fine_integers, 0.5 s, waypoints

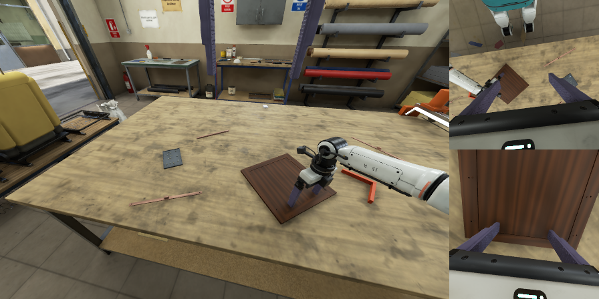R 574 -233 779, 1 0 -100, 59 -80 0, 128. L 440 28 1269, 0 0 -100, 0 100 0, 128. Base. Camera 154 17 1319, 77 15 -62, 20 -98 0
57372,-23342,77887,-29826,-9805,-98,12799,43984,2804,126913,-46,31407,-31,12800,0,0,0

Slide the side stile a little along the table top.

52081,-25616,77620,-29813,-9795,8,12800,43999,2728,126919,-43,31410,-19,12800,-1,-2,-2
